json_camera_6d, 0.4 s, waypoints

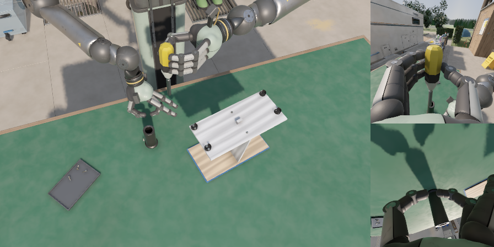R -135 -27 958, 19 74 64, 98 -13 -15, 14, tips 0 -16 129, 23 102 129, 0 15 131, -23 101 131. L -37 -160 630, -80 50 -32, -60 -70 39, 27, tips 0 24 145, 23 -21 146, 0 -20 146, -23 -20 147. Base. Camera 1634, 2 -49 -87
{"right": {"position": [-0.135, -0.027, 0.958], "rotation": [0.028, -0.657, 0.754, 0.981, -0.127, -0.148], "gripper": 0.014, "thumb": [0.000, -0.016, 0.129], "index": [0.023, 0.102, 0.129], "middle": [0.000, 0.015, 0.131], "ring": [-0.023, 0.101, 0.131]}, "left": {"position": [-0.037, -0.160, 0.630], "rotation": [0.026, -0.504, -0.864, -0.596, -0.701, 0.391], "gripper": 0.027, "thumb": [0.000, 0.024, 0.145], "index": [0.023, -0.021, 0.146], "middle": [0.000, -0.020, 0.146], "ring": [-0.023, -0.020, 0.147]}, "base": [0.000, 0.000, 0.000]}

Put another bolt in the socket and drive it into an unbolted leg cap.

{"right": {"position": [-0.156, -0.003, 0.946], "rotation": [-0.462, -0.498, 0.734, 0.817, -0.561, 0.133], "gripper": 0.014, "thumb": [0.000, -0.016, 0.129], "index": [0.023, 0.102, 0.129], "middle": [0.000, 0.015, 0.131], "ring": [-0.023, 0.103, 0.128]}, "left": {"position": [-0.038, -0.159, 0.630], "rotation": [0.026, -0.504, -0.864, -0.596, -0.701, 0.391], "gripper": 0.012, "thumb": [0.000, 0.000, 0.135], "index": [0.023, -0.007, 0.142], "middle": [0.000, -0.008, 0.142], "ring": [-0.023, -0.006, 0.142]}, "base": [0.000, 0.000, 0.000]}
